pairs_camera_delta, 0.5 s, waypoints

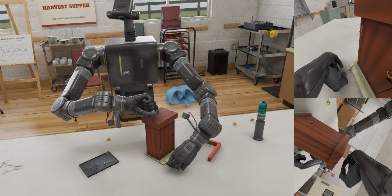R 42 67 921, 79 38 -49, 60 -32 73, 0, tips 18 42 106, 19 52 107, 7 45 63, -10 43 56, -22 42 51. L 108 274 967, -31 72 63, 67 -31 68, 5, tips 18 -32 107, 18 -61 108, 7 -44 74, -10 -40 66, -22 -39 59. Base. Camera 654, -5 -92 -40

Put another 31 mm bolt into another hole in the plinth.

R: position x=+0 y=+0 z=+0 thumb thumb_x=+0 thumb_y=+5 thumb_z=-3 index index_x=+1 index_y=-3 index_z=-2 middle middle_x=+0 middle_y=+0 middle_z=+0 ring ring_x=+0 ring_y=+0 ring_z=+0 little little_x=+1 little_y=-1 little_z=+1 | L: position x=-17 y=+6 z=+20 rotation rx=-0.2 ry=-0.6 rz=+0.2 grip=-1 thumb thumb_x=+0 thumb_y=+0 thumb_z=+0 index index_x=-1 index_y=+0 index_z=+0 middle middle_x=+0 middle_y=+0 middle_z=+0 ring ring_x=+0 ring_y=+0 ring_z=+0 little little_x=+0 little_y=+0 little_z=+0 | base forward=+0 left=+0 turn_left=+0.0
